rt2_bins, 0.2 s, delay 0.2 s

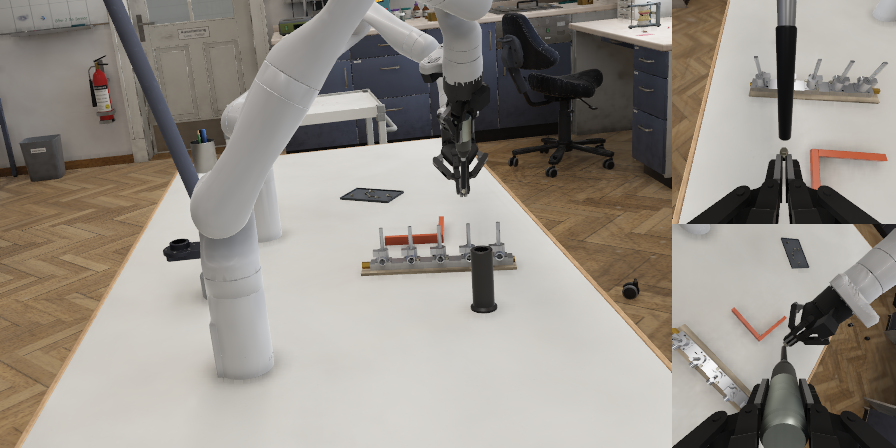R 512 61 276, 6 50 -86, 76 54 37, 32. L 528 184 119, -7 -59 -80, -99 11 0, 3. Camera 217 -1520 623, 1 95 -31, 99 -4 -10

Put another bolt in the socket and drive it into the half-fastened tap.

0 128 128 128 128 128 128 189 129 128 129 128 128 128 255
